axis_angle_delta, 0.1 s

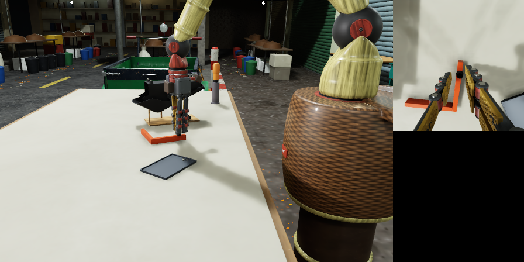R 553 -129 52, 0 0 -100, -59 81 0, 28. Base. Camera 461 969 400, 2 -95 -31, -100 -3 1

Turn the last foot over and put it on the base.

position: 0.0 0.0 -0.1; rotation: 0.04 -1.00 0.00 0.4; gripper: 3.1
base: 0.0 0.0 0.0
